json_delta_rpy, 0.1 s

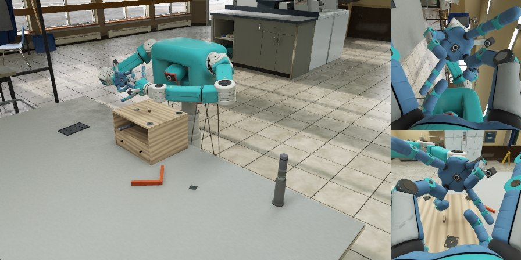R 443 41 1095, -1 100 1, 70 1 -72, 39, tips 0 -26 111, 95 0 110, 0 26 111, -96 0 109. L 444 50 1096, 0 -100 0, 71 0 71, 39, tips 0 26 111, 96 0 108, 0 -26 112, -97 0 108. Base. Camera 1349 1373 1588, -64 -63 -43, -70 71 0

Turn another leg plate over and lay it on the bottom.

{"right": {"position": {"x": -0.3, "y": -6.4, "z": -1.0}, "rotation": {"roll": -1.9, "pitch": 1.8, "yaw": -0.3}}, "left": {"position": {"x": 0.3, "y": 14.2, "z": -1.5}, "grip": 0.30}}
